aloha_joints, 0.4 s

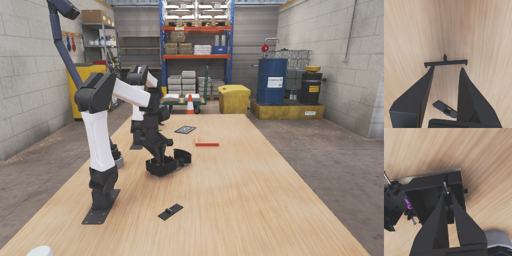R joints 57 -2 117 61 89 -79, 239 -98 73, 2 7 -100, -69 -72 -6, 12. L joints -76 3 116 62 89 -2, 117 523 60, 1 -2 -100, -96 27 -2, 40. Camera 368 -1014 498, 0 96 -30, 100 -1 -1
[-1.328, 0.054, 2.017, 1.087, 1.556, -0.029, 0.54, 0.994, -0.033, 2.046, 1.061, 1.548, -1.386, 0.16]

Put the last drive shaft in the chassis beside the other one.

[-1.328, 0.055, 2.018, 1.087, 1.556, -0.029, 0.54, 0.994, -0.023, 2.046, 1.061, 1.548, -1.390, 0.11]
